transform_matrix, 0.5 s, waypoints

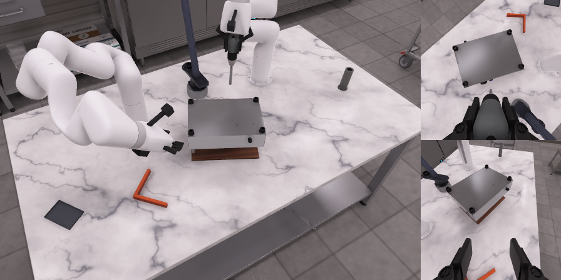R 472 -335 299, -18 69 -70, 97 26 0, 60. L 236 34 385, 24 -25 -94, -69 -72 1, 36. Camera 1109 -553 1049, -58 33 -75, 49 87 0
right matrix: -0.186 0.965 -0.184 0.472 0.676 0.261 0.689 -0.335 0.713 0.004 -0.701 0.299; gripper: 0.060
left matrix: 0.676 -0.695 0.244 0.236 -0.649 -0.719 -0.248 0.034 0.348 0.009 -0.937 0.385; gripper: 0.036

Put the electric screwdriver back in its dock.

right matrix: -0.185 0.965 -0.184 0.471 0.690 0.261 0.676 -0.339 0.700 -0.002 -0.714 0.299
left matrix: 0.837 -0.453 0.306 0.251 -0.426 -0.892 -0.155 0.154 0.343 0.000 -0.939 0.382; gripper: 0.000
